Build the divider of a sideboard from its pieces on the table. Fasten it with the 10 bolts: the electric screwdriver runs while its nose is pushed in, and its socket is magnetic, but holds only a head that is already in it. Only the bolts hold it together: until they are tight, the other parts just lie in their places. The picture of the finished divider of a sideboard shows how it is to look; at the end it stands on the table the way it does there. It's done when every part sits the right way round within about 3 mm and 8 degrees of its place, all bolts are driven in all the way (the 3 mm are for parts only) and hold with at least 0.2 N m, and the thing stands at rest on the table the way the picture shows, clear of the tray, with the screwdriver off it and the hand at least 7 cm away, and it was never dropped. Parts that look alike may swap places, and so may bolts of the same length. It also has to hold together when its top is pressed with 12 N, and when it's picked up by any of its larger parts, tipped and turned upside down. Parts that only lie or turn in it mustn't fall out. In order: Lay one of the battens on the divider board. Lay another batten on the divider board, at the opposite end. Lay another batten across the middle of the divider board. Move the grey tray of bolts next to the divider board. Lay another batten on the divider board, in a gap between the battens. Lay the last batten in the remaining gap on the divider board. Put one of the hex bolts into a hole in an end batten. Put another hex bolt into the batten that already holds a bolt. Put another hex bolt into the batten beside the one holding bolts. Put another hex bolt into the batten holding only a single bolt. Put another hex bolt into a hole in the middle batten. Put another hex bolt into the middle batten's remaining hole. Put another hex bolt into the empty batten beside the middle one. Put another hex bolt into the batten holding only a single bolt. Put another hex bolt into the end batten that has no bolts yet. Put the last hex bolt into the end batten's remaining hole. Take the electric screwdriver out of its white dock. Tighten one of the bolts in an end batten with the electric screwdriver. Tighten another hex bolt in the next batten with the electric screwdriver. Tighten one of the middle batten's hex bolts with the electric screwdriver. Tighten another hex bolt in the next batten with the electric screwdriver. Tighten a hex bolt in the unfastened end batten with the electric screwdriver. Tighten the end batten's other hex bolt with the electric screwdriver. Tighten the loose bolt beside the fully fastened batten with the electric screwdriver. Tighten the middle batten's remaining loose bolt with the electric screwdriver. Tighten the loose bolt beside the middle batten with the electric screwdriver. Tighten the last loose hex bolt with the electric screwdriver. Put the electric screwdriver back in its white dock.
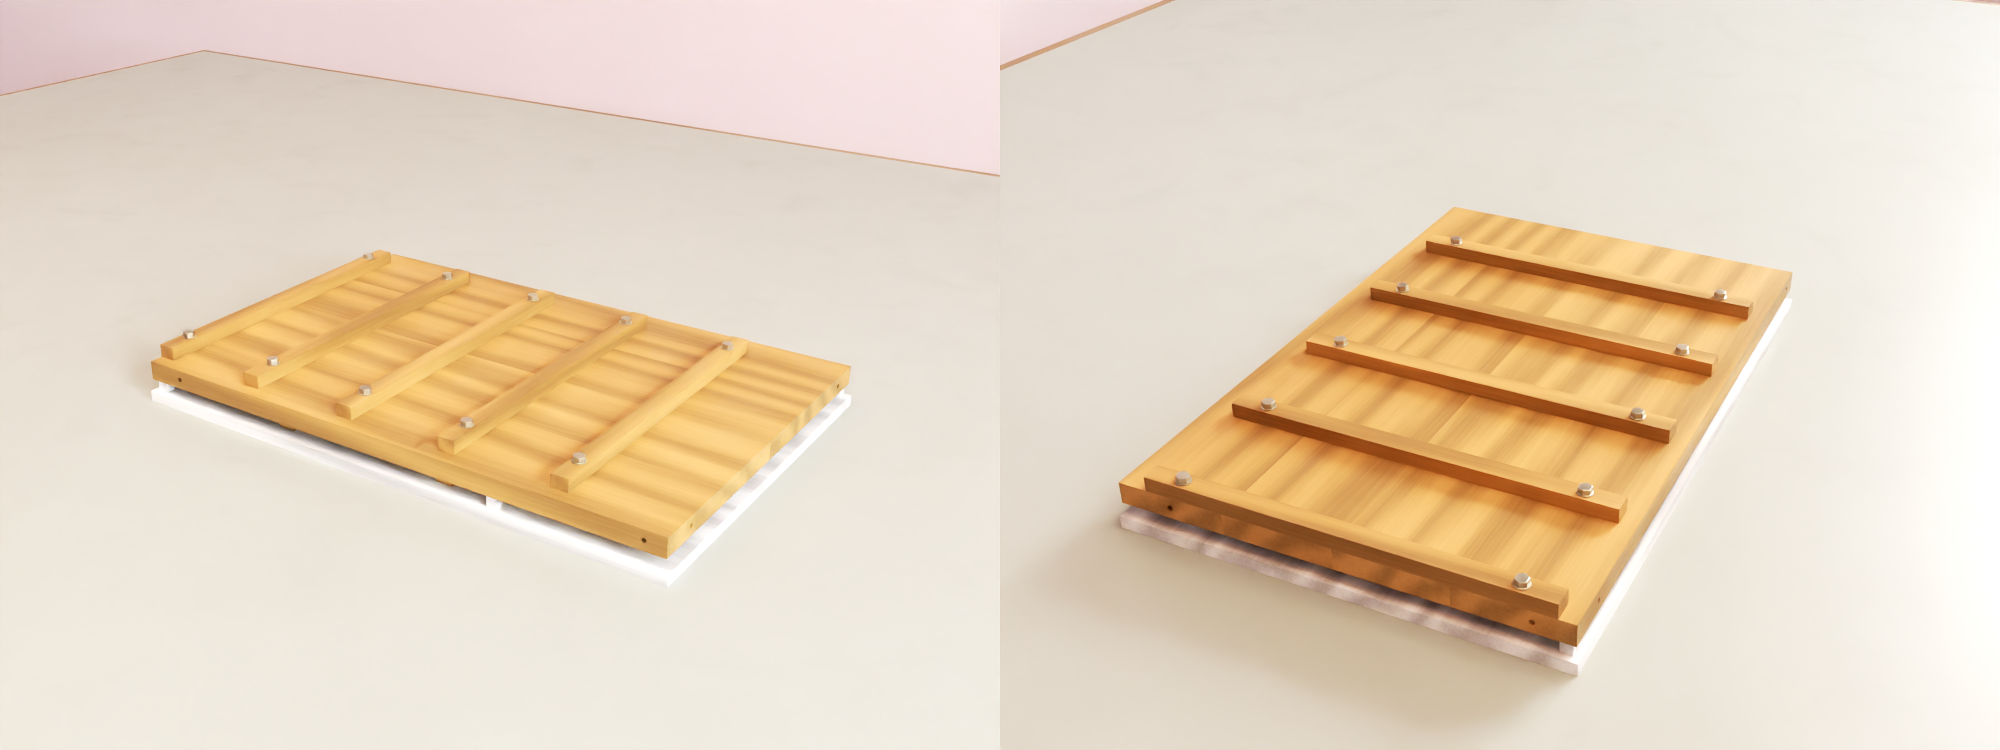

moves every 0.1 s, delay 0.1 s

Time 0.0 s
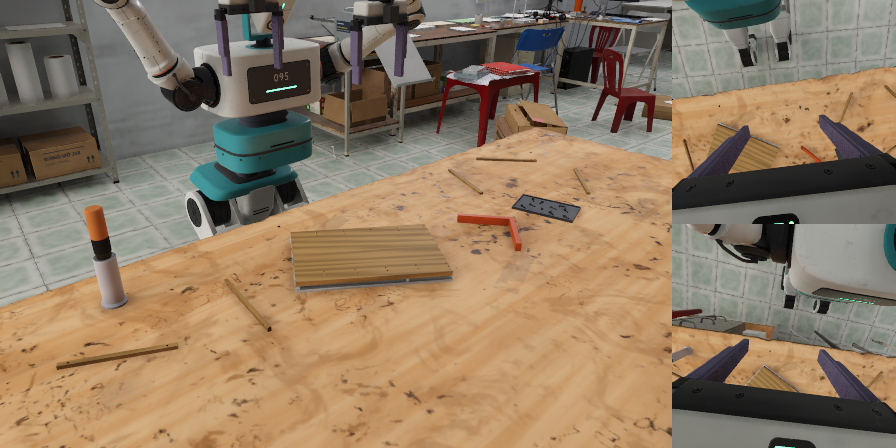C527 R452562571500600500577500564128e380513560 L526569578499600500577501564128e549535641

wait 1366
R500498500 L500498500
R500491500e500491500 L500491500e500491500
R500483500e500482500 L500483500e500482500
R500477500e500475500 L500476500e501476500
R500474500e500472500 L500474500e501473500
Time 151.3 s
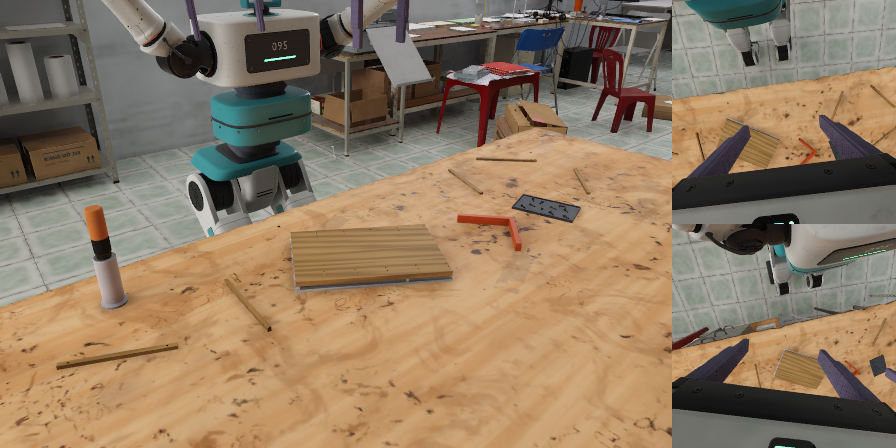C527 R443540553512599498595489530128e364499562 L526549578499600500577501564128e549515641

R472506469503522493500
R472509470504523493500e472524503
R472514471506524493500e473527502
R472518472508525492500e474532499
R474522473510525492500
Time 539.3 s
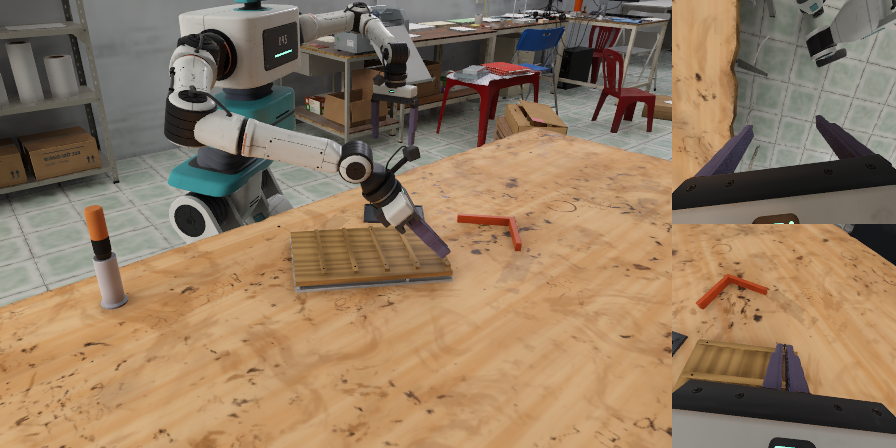C527 R555634482567573508511501401006e437565481 L545633657501600500416501554116e518548725

hold
hold
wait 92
R500501500
R500502500
R500504500
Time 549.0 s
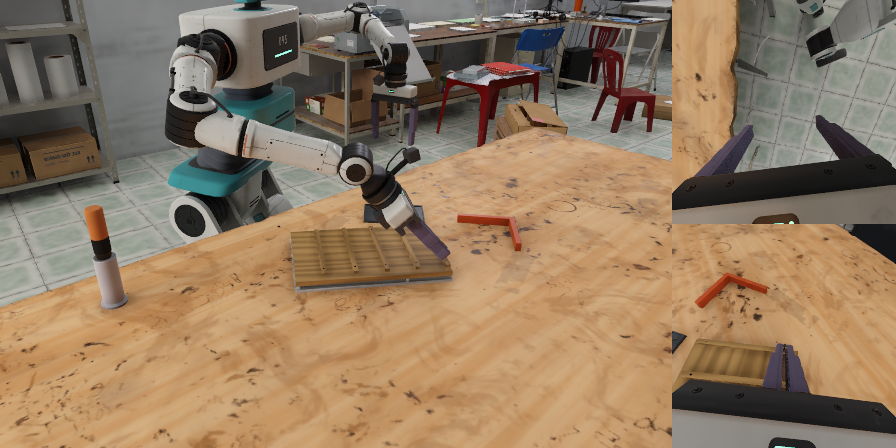C527 R555635482567574508511501401006e437565481 L545633657501600500416501554116e518548725

R500504500
R500504500
R500503500
R500503500
R500502500
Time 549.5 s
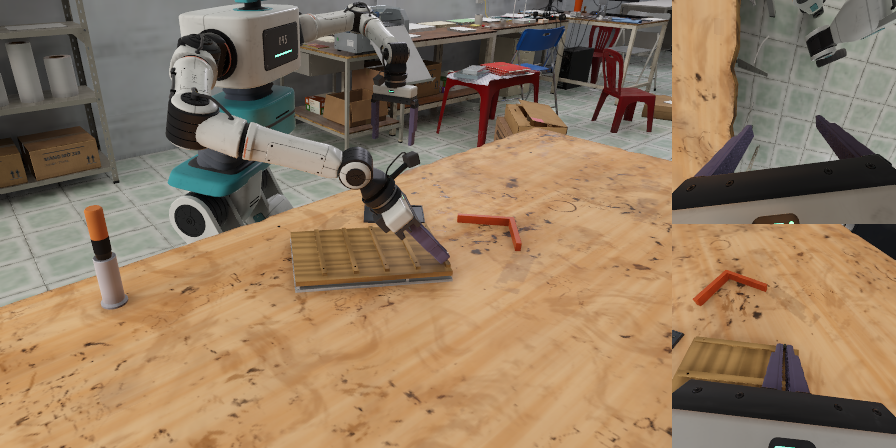C527 R555637482567574508511501401006e438566481 L545633657501600500416501554116e518548725

R500502500
hold
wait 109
R500500500500500500514
R500500500500500500503
R500501500500500500509
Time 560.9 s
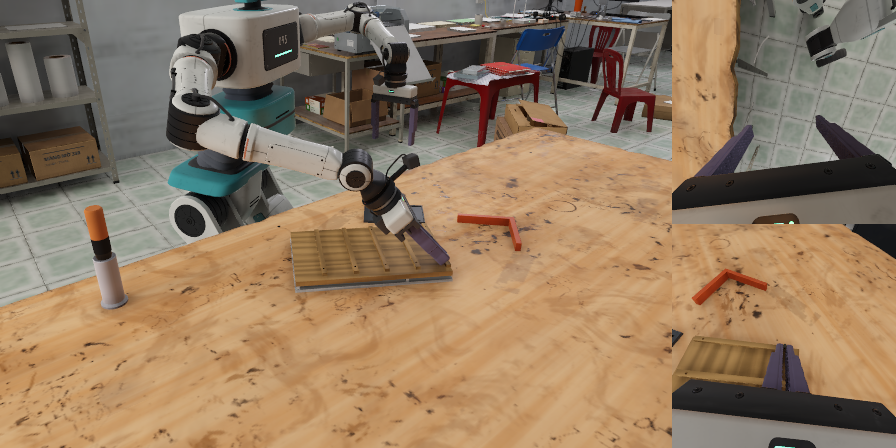C527 R555637482567574508511501401006e438566481 L545633657501600500416501554116e518548725

hold
hold
hold
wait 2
R499500501
R499499500
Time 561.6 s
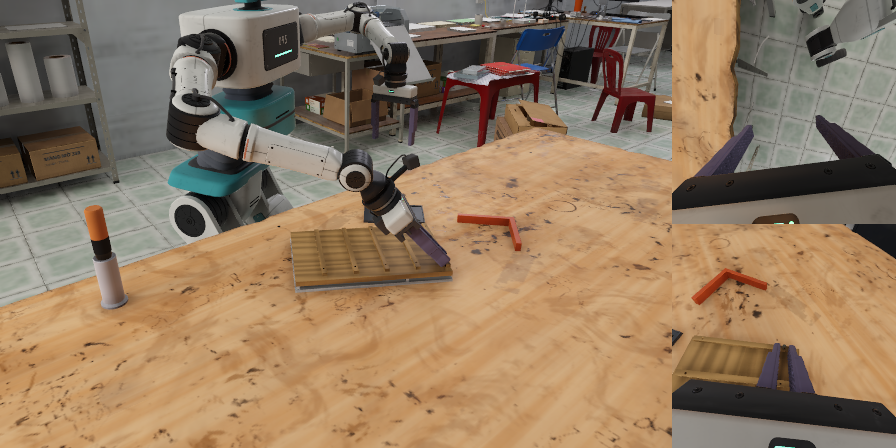C527 R555638482567574508511501401015e438567481 L545633657501600500416501554116e518548725

R498497499
R498493500
R497490501
R496486502502501501500
R495484505505502503500
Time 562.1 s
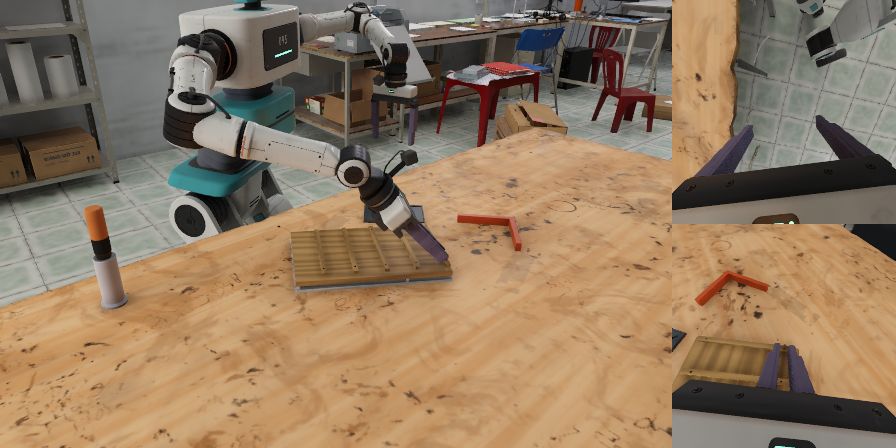C527 R554635482567574508511501401015e436565481 L545633657501600500416501554116e518548725

R494485512510505505500
R493487519515508508500
R492490527520511511500e506492500
R491494534523513514503
R490497538525515517500
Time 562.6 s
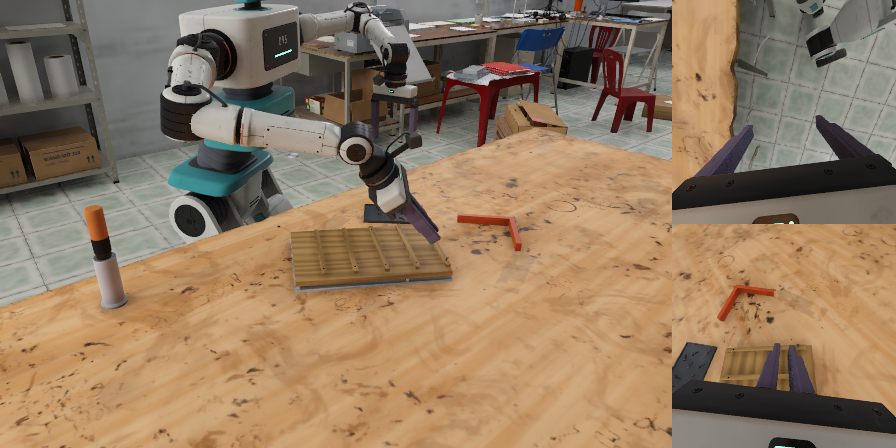C527 R550628490559579517497524403015e436562480 L545633657501600500416501554116e518548725

R490499540526516520500
R490501540525517522495
R490501539523517523500
R490502538522517524500
R490502539520517525500
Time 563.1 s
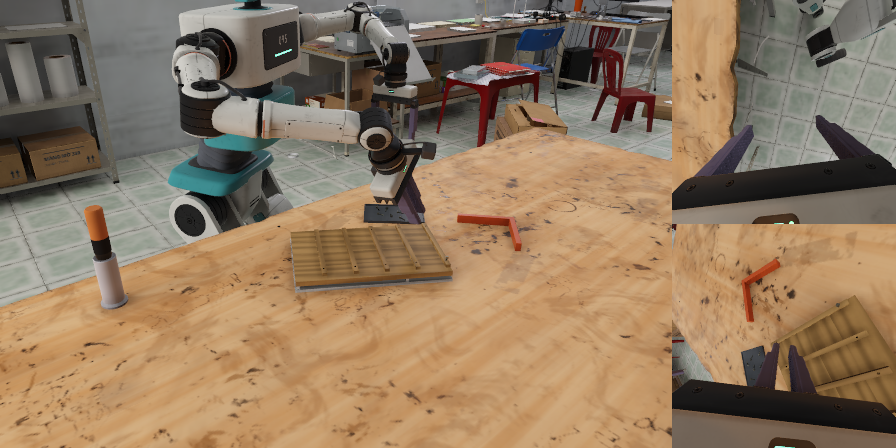C527 R544627511537584540454554430017e445561482 L545633657501600500416501554116e518548725

R490503539518517527500e523499508
R489504539516517528500
R489505539515517529500
R489506537513516529500
R490509532510513527500
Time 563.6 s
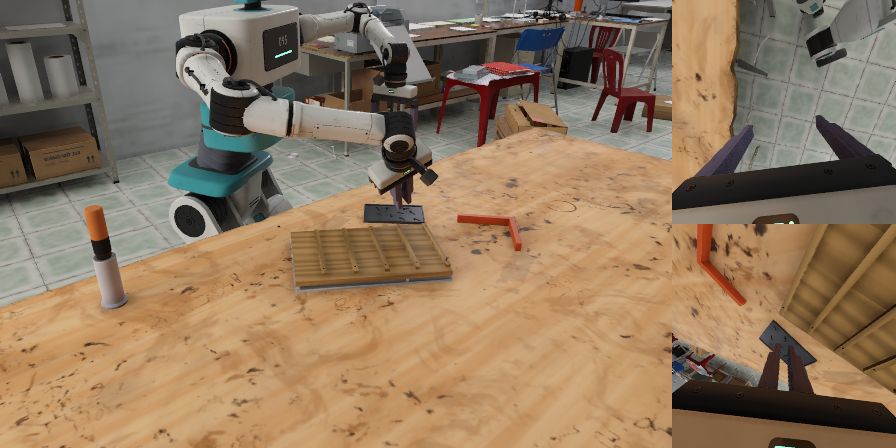C527 R538629533511580559412535468013e457562487 L545633657501600500416501554116e518549725

R492511527508510523500
R495513521506508517500
R496515514504506511500
R498515507502503505500
R500513503501501502500
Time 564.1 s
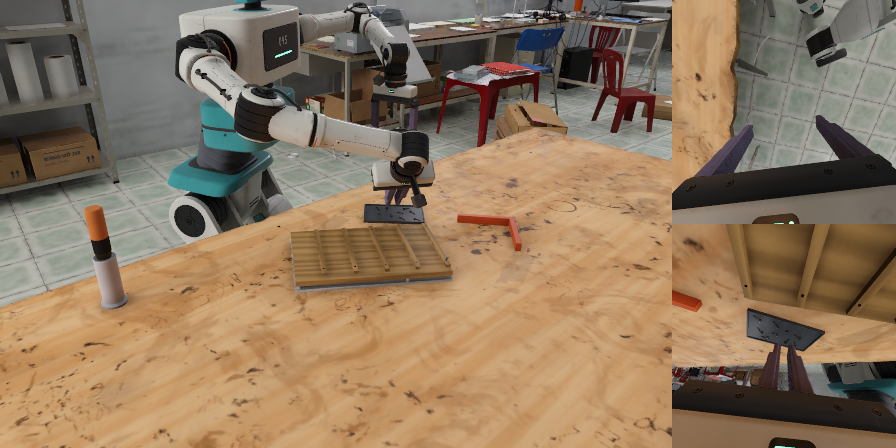C527 R534635546493572569401502489013e466567493 L545633657501600500416501554116e518548725

R501509501
R501506500
hold
hold
hold
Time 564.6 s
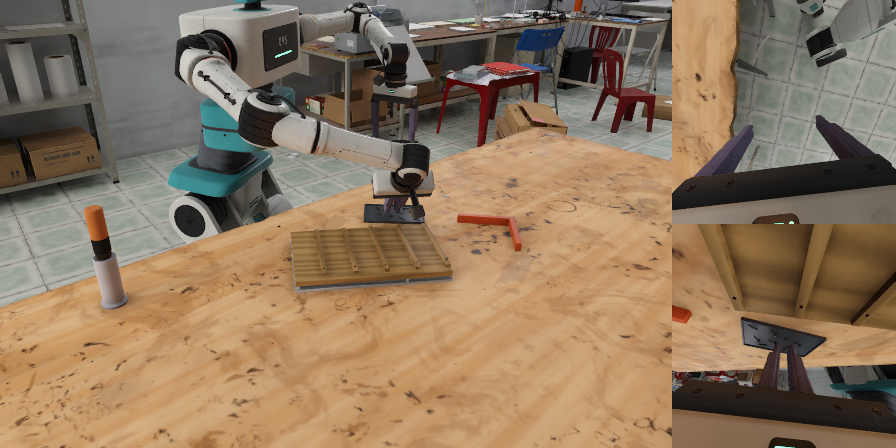C527 R534640547493571570401500490013e467570494 L545633657501600500416501554116e518548725

hold
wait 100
R500502500
R500504500500501500500
R500506500500502500500
R500507499500502500500
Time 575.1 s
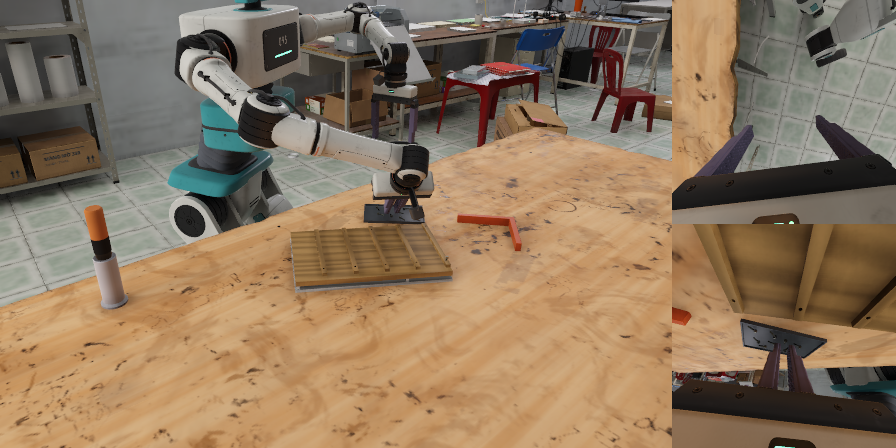C527 R534640547493571570400500490013e467570494 L545633657501600500416501554116e518548725

R500506499
hold
R499501500
R499501500500500500487
hold
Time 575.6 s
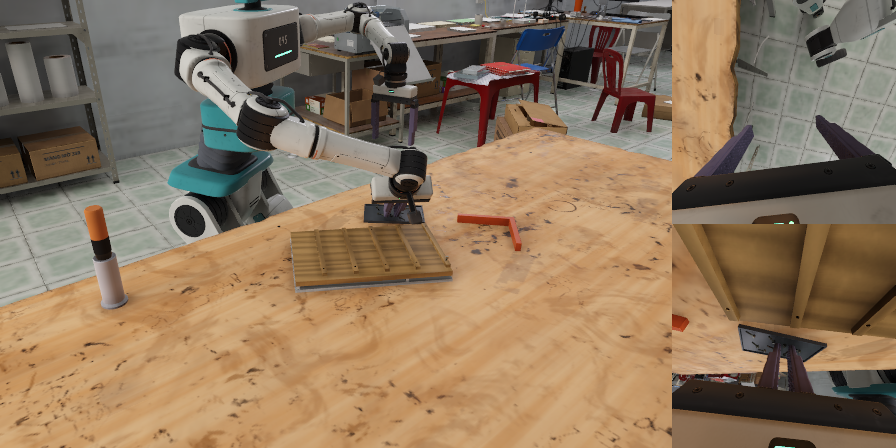C527 R534643547494571570400500492013e467571494 L545633657501600500416501554116e518548725

hold
hold
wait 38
R500499500
R500498500
R500494500
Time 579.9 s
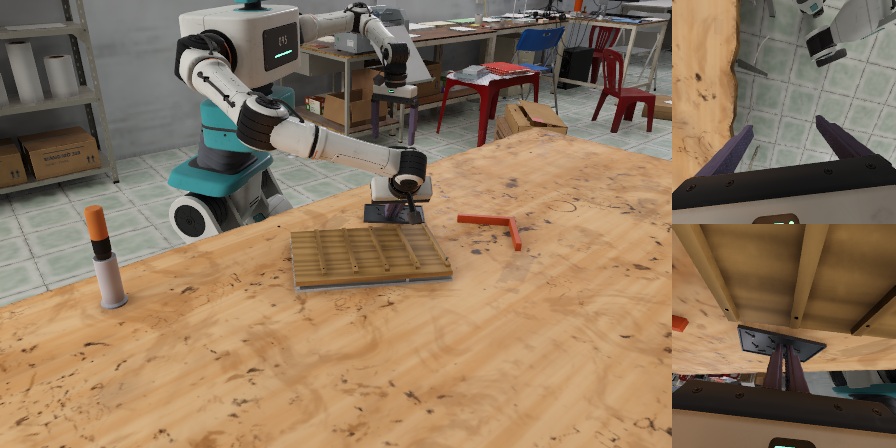C527 R534643547494571570400500492006e467571494 L545633657501600500416501554116e518548725

R500488500
R501482499499499498500
R502479497498497494500
R503479495496494489500
R505481492494491483500
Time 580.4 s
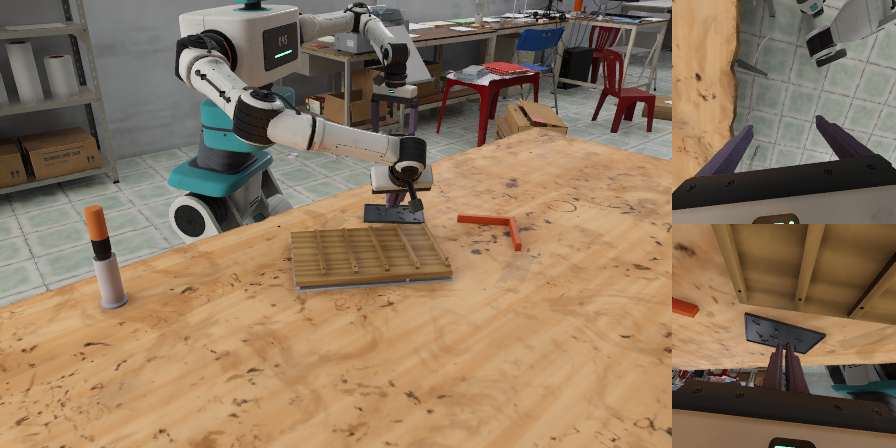C527 R534637547496572569400502491006e465567492 L545633657501600500416501554116e518548725

R507484489492487478500
R509489485489484474500
R510494483486481471500e483489490
R510495483483480471500 Le500498500
R510496483482480472500
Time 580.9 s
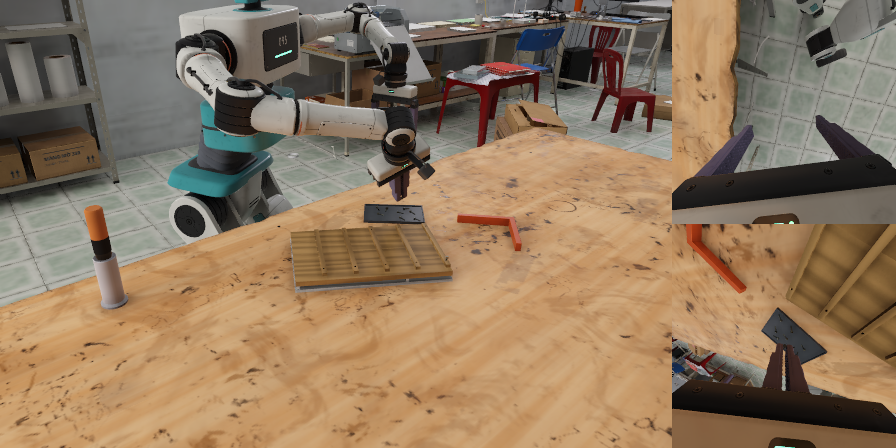C527 R538629540511581558413536466006e457561487 L545633657501600500416501554116e518549725

R510496482480479473500
R510498482479479475500
R510498483477479477500
R510500482476478479500
R509501482474478481500
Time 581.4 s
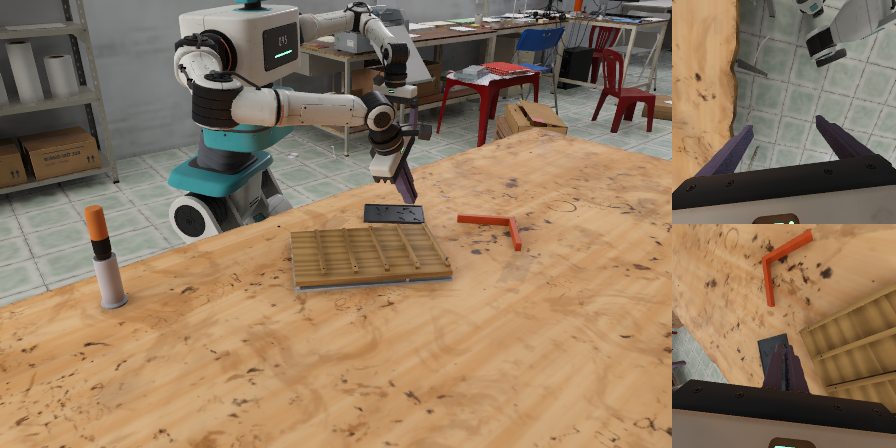C527 R544627530538586534466547419006e449558483 L545633657501600500416501554116e518548725

R508502482474480483500
R508503483475482485500
R507506486479485488500
R505510490484489491500
R503512493489492494500
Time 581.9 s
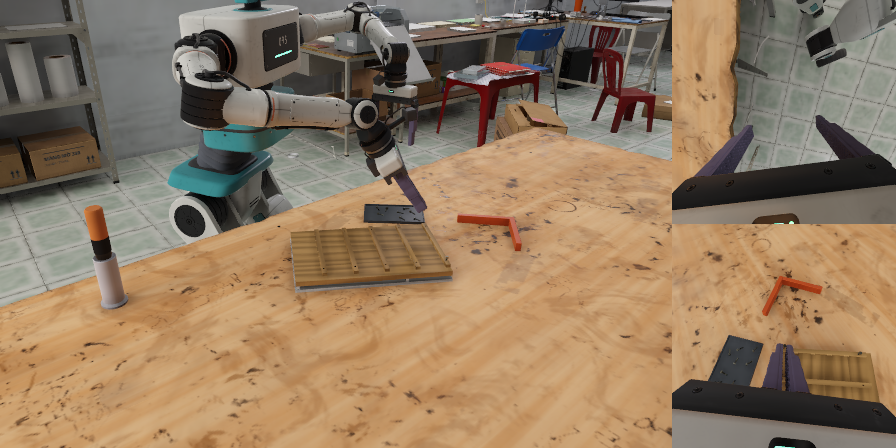C527 R549628521556582512509508401006e445558482 L545633657501600500416501554116e518548725

R501513496494496497500
R500512499
R500509501
R500505500500500500500
R500502500
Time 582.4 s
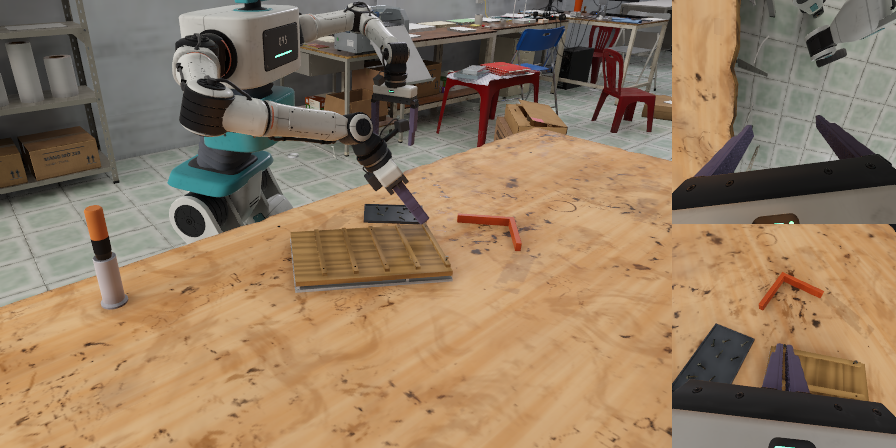C527 R550634519560580507517496402006e445560482 L545633657501600500416501554116e518548725

hold
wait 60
R500501500
R500502500
R500502501
R500503501
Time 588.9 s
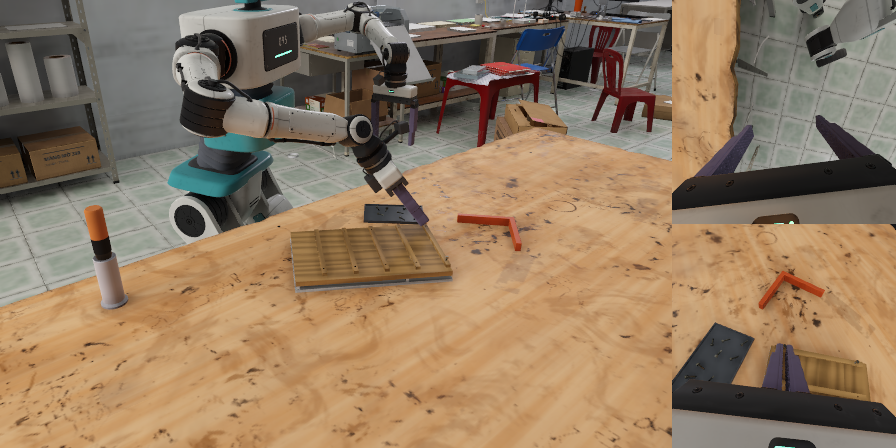C527 R550635519560580507517496402006e445561482 L545633657501600500416501554116e518548725

R500503501
R500503500
R500503500
R500503500
hold
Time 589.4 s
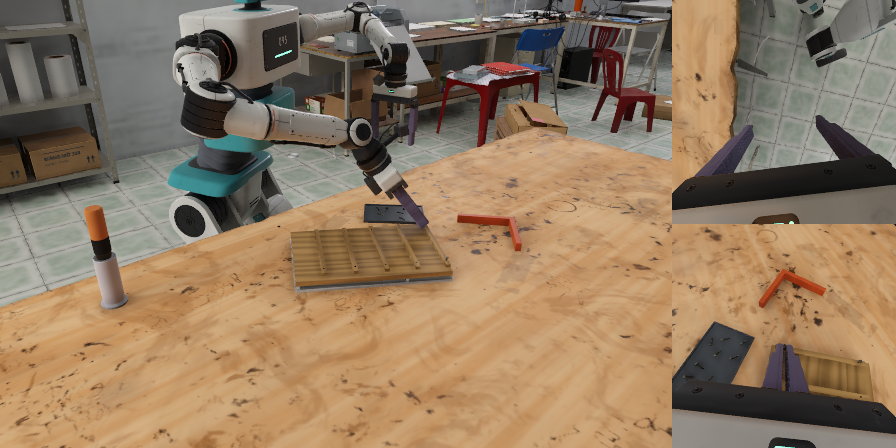C527 R550637519560580507517496402006e445562482 L545633657501600500416501554116e518548725

R500501500
hold
hold
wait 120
R501501500
R501501500500500500515
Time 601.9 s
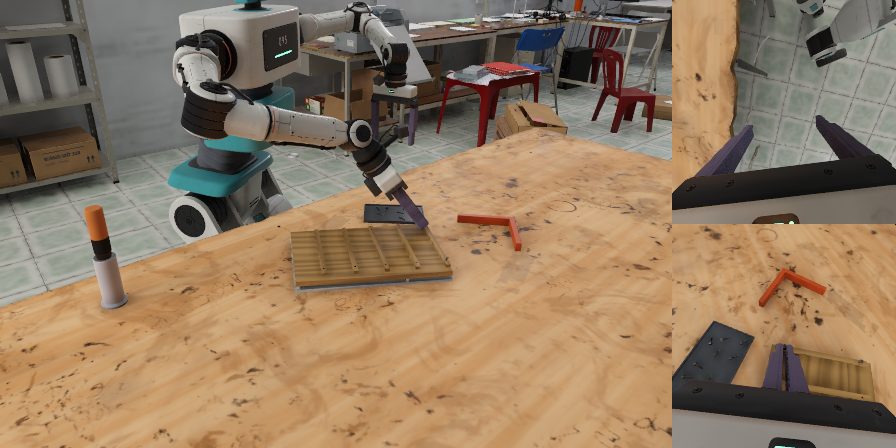C527 R550637519560580507517496402006e445562482 L545633657501600500416501554116e518548725

R500501500500500500509
R500501500
R500502500
hold
R500500500
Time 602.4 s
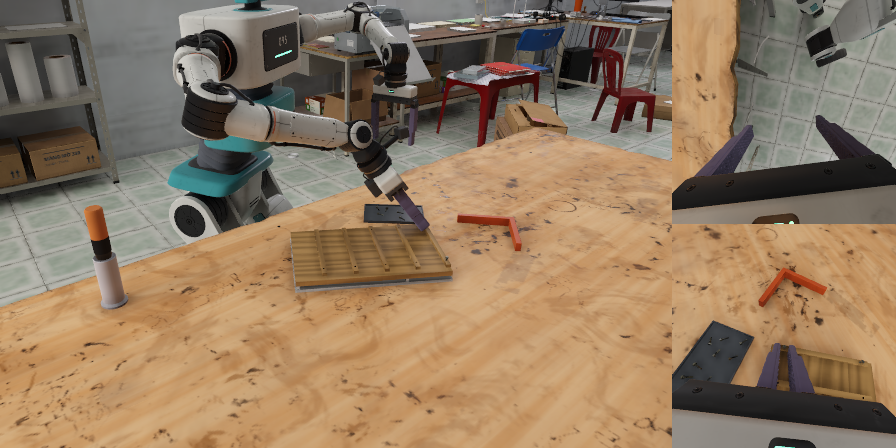C527 R550638519560580507517496402015e445562482 L545633657501600500416501554116e518548725

R499498500
R498495499
R498492499
R497487500499499501500
R495483502497498502500e500488499
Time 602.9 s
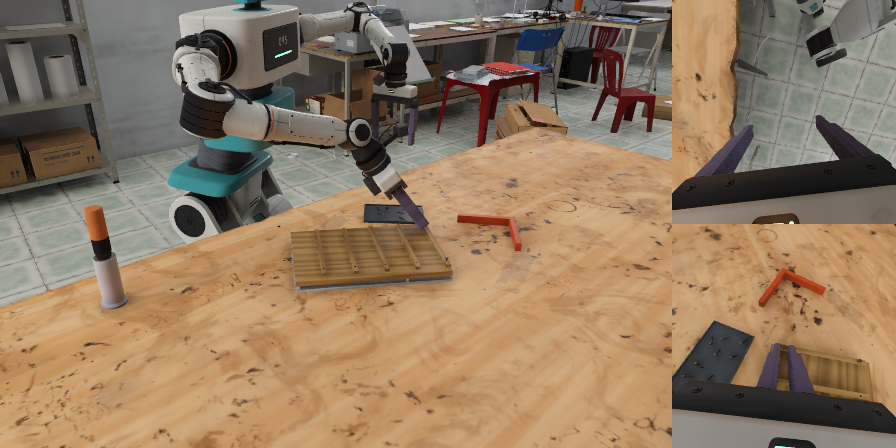C527 R549636519560580507517496402015e444561482 L545633657501600500416501554116e518548725

R494482506493496504500
R494484510488494506500
R492489517483491510500
R490494520479488514503
R489498523477486517500
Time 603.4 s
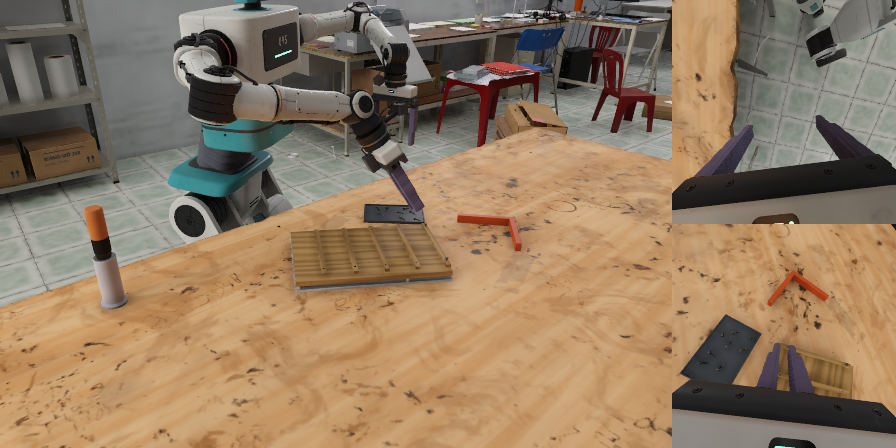C527 R546627523552586498528481406015e450555483 L545633657501600500416501554116e518548724

R489501524476485519500e553482530
R489502524477484520500
R489502524479484522495
R490503524481484524500
R490505524483484525500
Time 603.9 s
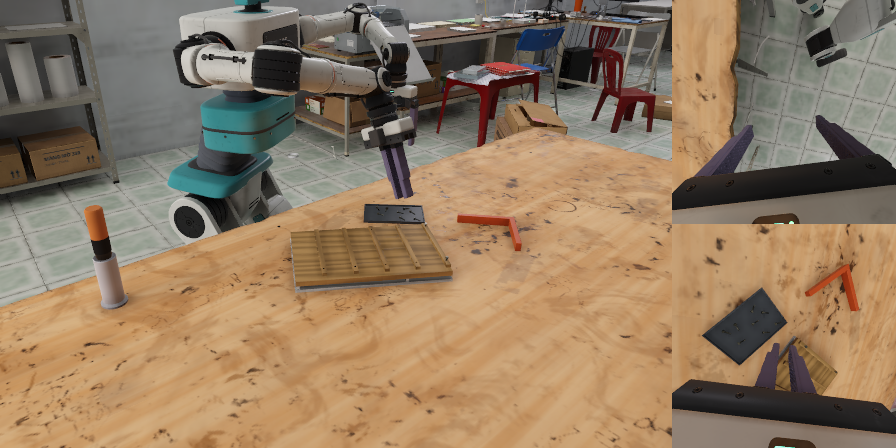C527 R540627536525592470563461432018e477547501 L545633657501600500416501554116e518549725

R489506525485484526505
R489507524486485526500
R490509522488487524500
R492511519491489521500
R494514514494492516500
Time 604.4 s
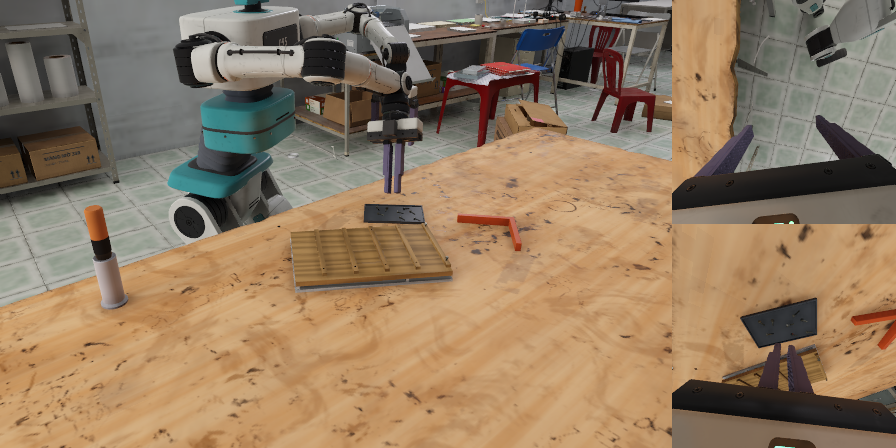C527 R534631549493584446592484464013e496550529 L545633657501600500416501554116e518549725

R495515509496494511500
R498515505498497506500
R500513501
R501510500500500500500
R501506500
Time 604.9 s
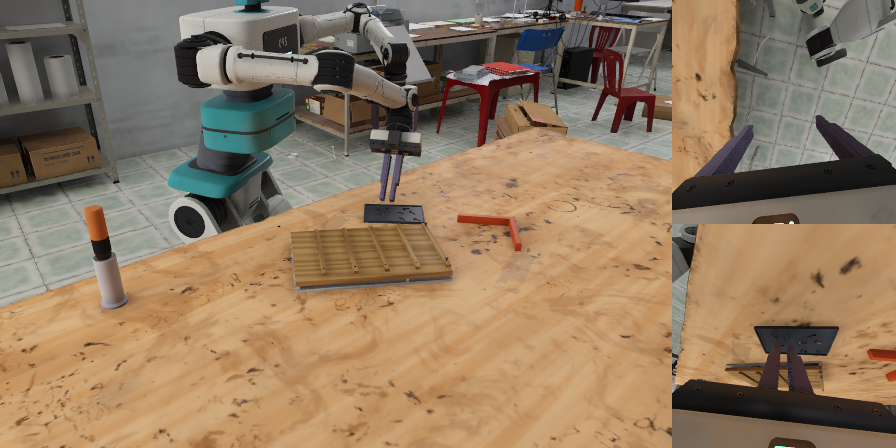C527 R532639554483578439596500473013e499557541 L545633657501600500416501554116e518549725

hold
hold
hold
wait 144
R500501500
R499502501
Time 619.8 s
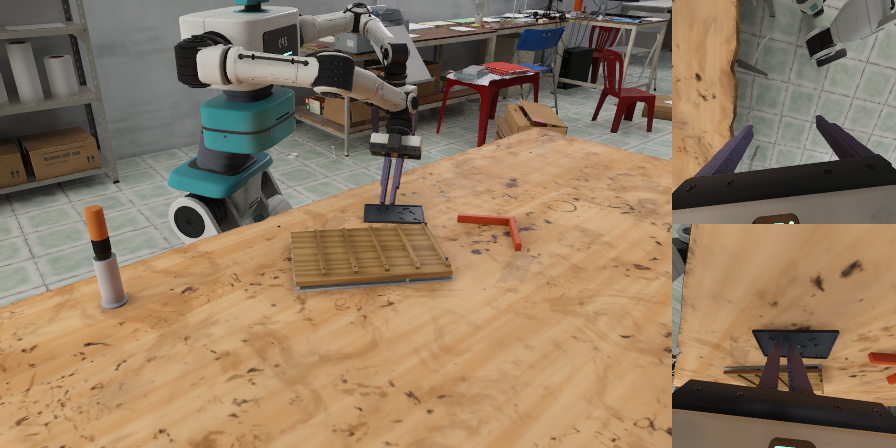C527 R532640554483578439596499473013e499558542 L545633657501600500416501554116e518549725

R499504501500501500500
R500506501
R501506500501501500500
R500504500
R500502500
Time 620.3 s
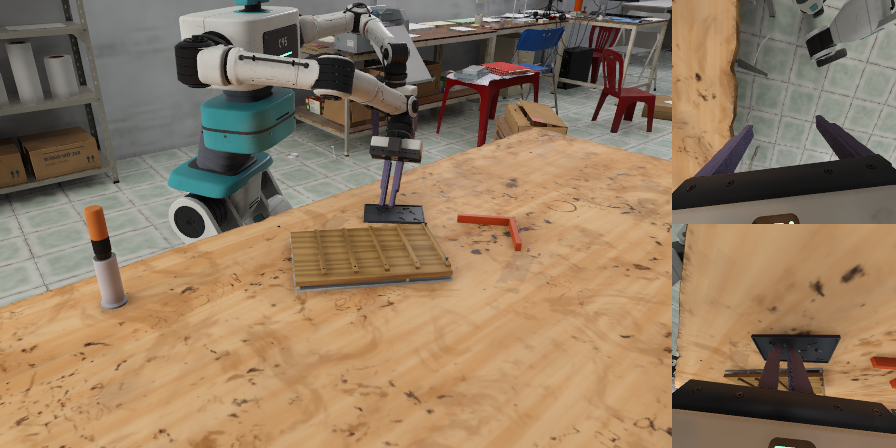C527 R532643554482578440596500471013e499560542 L545633657501600500416501554116e518549725

R500501500
hold
R500500500500500500487
hold
hold
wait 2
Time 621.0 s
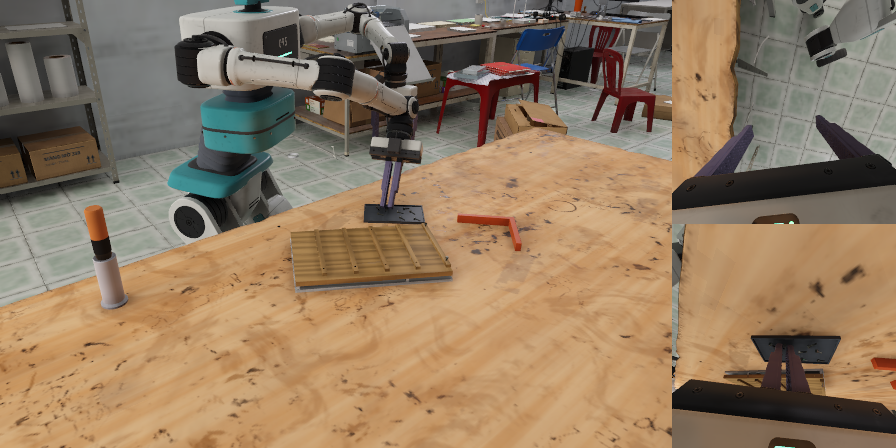C527 R532643554482578440596500471006e499560542 L545633657501600500416501554116e518549725

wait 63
R500498500
R499494500
R499488499
R500483497500501499500
R501480492501502495500
